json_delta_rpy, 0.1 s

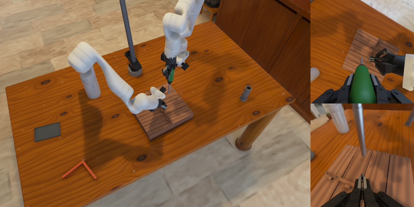R 404 -2 889, -34 58 -73, 91 41 -10, 2. L 379 58 1076, 1 -1 -100, 47 -88 2, 37. Camera 1078 -391 1966, -51 27 -82, 45 89 1

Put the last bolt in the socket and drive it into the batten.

{"right": {"position": {"x": 3.7, "y": -2.5, "z": -0.2}, "rotation": {"roll": 5.8, "pitch": 1.8, "yaw": 1.0}, "grip": 0.00}, "left": {"position": {"x": -1.1, "y": -5.0, "z": 0.1}, "rotation": {"roll": -0.1, "pitch": 0.1, "yaw": 0.6}, "grip": 0.00}}
